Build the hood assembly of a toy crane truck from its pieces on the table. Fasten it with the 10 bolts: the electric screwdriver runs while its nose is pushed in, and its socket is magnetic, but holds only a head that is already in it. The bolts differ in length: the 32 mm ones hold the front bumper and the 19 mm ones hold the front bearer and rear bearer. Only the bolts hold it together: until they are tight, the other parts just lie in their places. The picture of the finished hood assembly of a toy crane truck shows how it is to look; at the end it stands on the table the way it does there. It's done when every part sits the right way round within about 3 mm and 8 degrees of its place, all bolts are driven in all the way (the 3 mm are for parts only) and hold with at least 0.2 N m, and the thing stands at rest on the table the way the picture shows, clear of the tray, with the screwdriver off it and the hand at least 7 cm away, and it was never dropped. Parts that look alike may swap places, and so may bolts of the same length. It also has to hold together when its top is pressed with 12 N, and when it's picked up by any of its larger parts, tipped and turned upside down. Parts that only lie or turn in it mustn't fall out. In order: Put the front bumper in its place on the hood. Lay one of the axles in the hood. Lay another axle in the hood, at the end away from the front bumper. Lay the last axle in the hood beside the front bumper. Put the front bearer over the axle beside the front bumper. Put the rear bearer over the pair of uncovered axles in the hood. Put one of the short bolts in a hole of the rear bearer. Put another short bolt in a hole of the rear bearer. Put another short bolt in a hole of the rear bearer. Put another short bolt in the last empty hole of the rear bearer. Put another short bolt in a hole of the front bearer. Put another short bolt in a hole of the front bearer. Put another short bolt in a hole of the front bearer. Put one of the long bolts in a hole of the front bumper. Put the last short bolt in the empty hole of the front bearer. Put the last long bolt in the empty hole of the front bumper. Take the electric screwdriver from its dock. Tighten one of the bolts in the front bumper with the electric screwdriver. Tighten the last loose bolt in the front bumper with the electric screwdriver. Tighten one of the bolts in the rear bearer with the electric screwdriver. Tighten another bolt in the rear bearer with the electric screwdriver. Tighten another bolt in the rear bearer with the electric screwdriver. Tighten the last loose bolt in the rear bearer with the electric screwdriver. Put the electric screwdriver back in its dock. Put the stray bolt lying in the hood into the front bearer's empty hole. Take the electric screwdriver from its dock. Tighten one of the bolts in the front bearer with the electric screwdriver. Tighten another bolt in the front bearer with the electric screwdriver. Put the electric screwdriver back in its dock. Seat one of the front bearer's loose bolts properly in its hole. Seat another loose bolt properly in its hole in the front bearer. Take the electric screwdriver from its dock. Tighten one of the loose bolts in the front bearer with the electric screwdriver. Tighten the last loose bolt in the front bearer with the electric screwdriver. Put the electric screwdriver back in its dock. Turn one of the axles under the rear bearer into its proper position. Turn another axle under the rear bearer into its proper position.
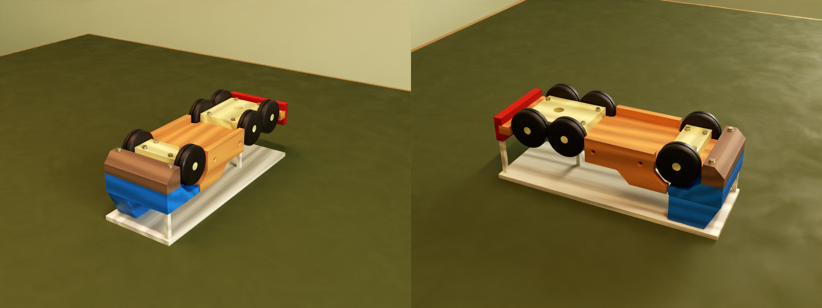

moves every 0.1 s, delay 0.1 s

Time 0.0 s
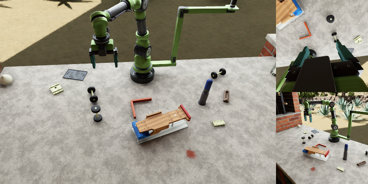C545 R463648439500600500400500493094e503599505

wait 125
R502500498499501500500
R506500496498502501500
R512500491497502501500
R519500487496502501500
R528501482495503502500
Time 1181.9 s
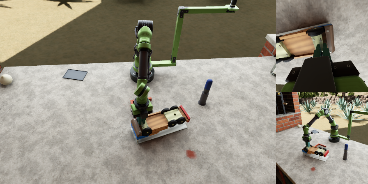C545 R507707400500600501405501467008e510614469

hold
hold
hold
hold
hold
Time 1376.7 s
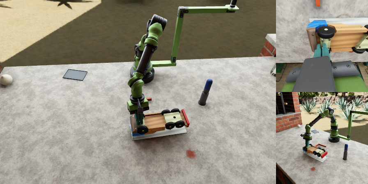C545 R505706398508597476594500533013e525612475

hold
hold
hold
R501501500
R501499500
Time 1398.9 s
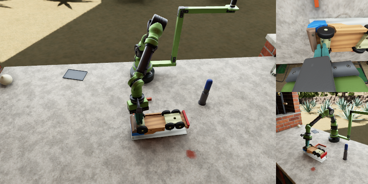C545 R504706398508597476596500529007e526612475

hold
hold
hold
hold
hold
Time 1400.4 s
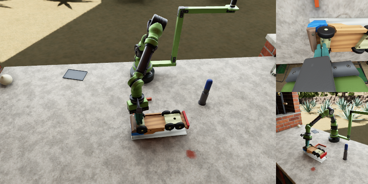C545 R504706398508597476596500529006e526612475

hold
hold
hold
hold
hold
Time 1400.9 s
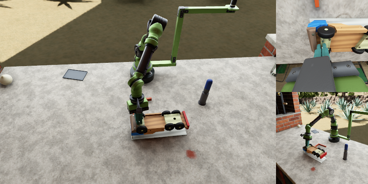C545 R504706398508597476596500529006e526612475

hold
hold
R500501500
R501500500
hold
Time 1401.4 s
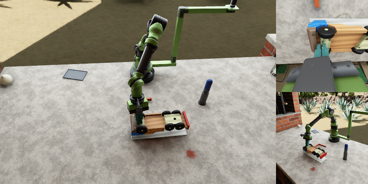C545 R504706398508597476596499530006e525612475

R500499500
hold
R500498500
hold
R499497499
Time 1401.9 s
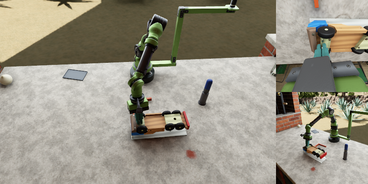C545 R504706399508597476596500529006e526612475

hold
hold
R500497500
hold
hold
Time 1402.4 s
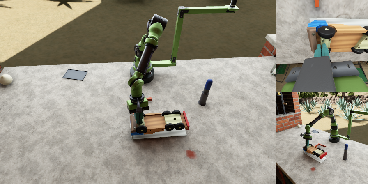C545 R504706398508597476596500529006e525612475

R500498500499500500500
hold
hold
hold
hold
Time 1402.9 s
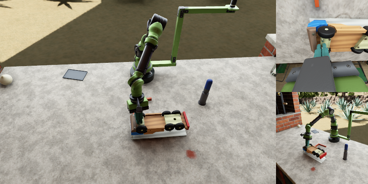C545 R504705398508597475596500529006e525612475

hold
hold
hold
hold
hold
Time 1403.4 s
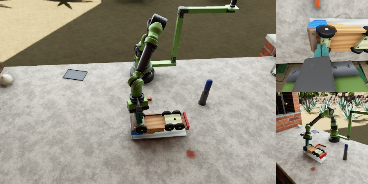C545 R504705398508597475596500530006e525612475

hold
hold
hold
hold
hold
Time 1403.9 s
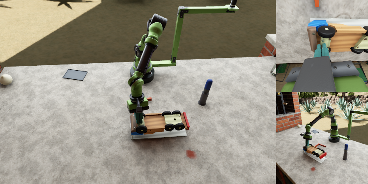C545 R504705398508597475596500530006e525612475

hold
hold
hold
hold
hold
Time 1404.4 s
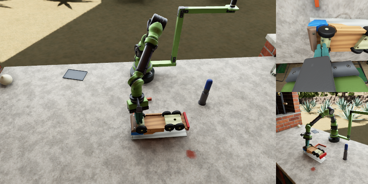C545 R504705398508597475596500529006e525612475

hold
hold
hold
hold
hold
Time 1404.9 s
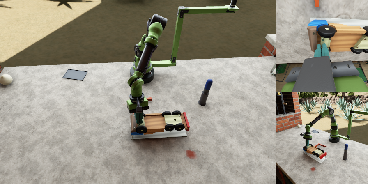C545 R504705398508597475596500529006e525612475

hold
hold
hold
hold
hold
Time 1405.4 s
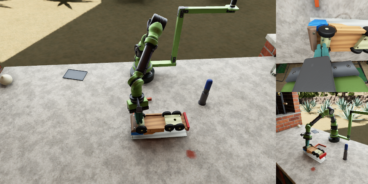C545 R504705398508597475596500529006e525612475

hold
hold
hold
hold
hold
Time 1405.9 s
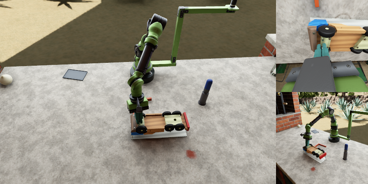C545 R504705398508597475596500530006e525612475

hold
hold
hold
hold
hold
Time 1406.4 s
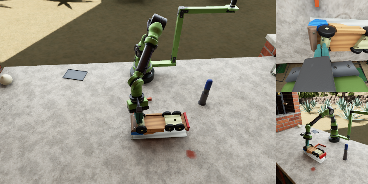C545 R504705398508597475596500529006e525612475

hold
hold
hold
hold
hold
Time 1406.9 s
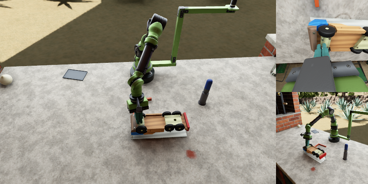C545 R504705398508597475596500530006e525612475

hold
hold
hold
hold
hold
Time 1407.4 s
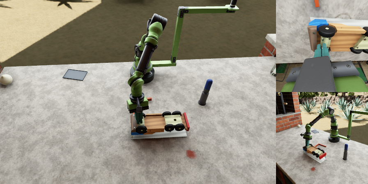C545 R504705398508597475596500529006e525612475

hold
hold
hold
hold
hold
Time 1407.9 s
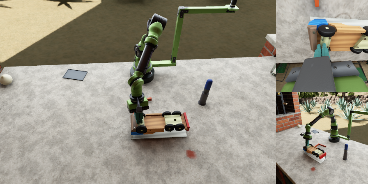C545 R504705398508597475596500529006e525612475

hold
hold
hold
hold
hold
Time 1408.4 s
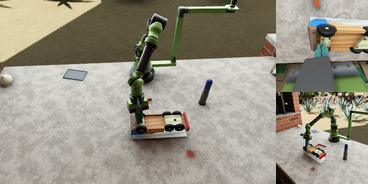C545 R504705398508597475596500529006e525612475

hold
hold
hold
hold
hold
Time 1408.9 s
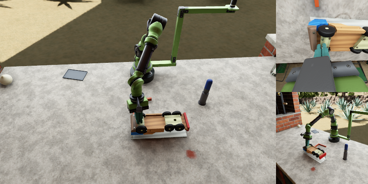C545 R504705398508597475596500529006e525612476

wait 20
R500500500
hold
R500499500
hold
hold
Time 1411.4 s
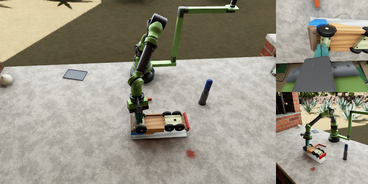C545 R504705398508597475596500529006e525612476

hold
R500499500
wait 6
R500499500
hold
hold
